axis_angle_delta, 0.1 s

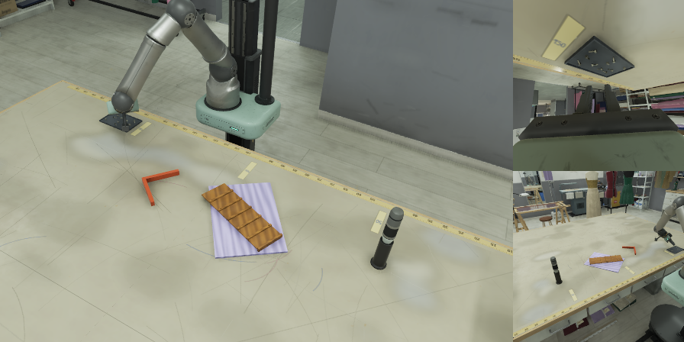R 377 -263 78, -51 -57 -64, 75 -66 0, 22. Base. Camera 1449 851 1030, -69 -33 -65, -47 88 5

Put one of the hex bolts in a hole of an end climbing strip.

position: -0.6 1.5 -0.2; rotation: 0.00 0.00 1.00 9.0
